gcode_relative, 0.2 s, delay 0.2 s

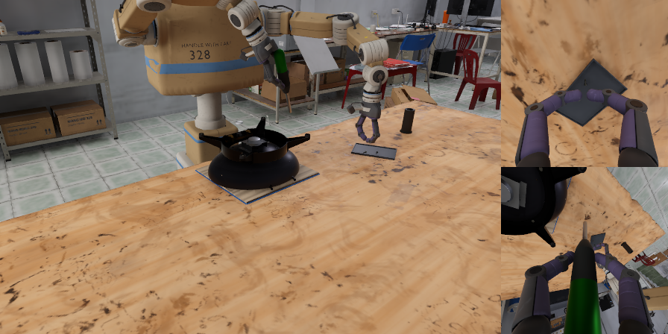R 390 108 273, 12 52 -84, -60 72 36, 26, tips 0 -22 146, 0 21 146. L 483 398 48, 0 0 -100, -99 14 0, 6, tips 0 11 130, 0 -11 131. Base. Camera 1399 -517 542, -81 41 -43, 45 89 0

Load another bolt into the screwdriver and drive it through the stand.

T1 G91 G1 X0.0 Y0.0 Z0.0 A0.0 B0.0 C0.0 S11.6
T2 G91 G1 X0.6 Y-0.4 Z-13.8 A0.0 B0.0 C0.0 S5.7
